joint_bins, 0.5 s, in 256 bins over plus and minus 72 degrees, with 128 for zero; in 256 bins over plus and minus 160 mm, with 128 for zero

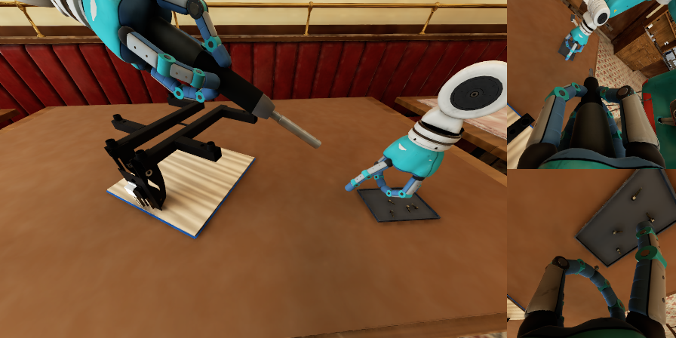R joints 87 41 -122 87 -76 37 38, 468 -212 822, 0 10 -99, -96 -27 -3, 0, tips 0 -5 110, 80 0 120, 0 6 111, -77 0 121. L joints 74 74 -88 124 -32 24 -74, 365 107 1060, 0 -88 -48, 0 -48 88, 22, tips 0 17 123, 18 0 123, 0 -18 123, -18 0 123. Torso joints 510. Base. Head 12 42. Camera 158 17 1111, 73 16 -67, 21 -98 0

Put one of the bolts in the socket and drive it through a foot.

123 147 147 146 127 128 43 0 128 128 128 125 128 130 128 128 128 128 128 128 128 128 128 128 128 128 128 14 128 128 128 128 128 128 128 128 128 128 128 129 128 128 128 128 128 128
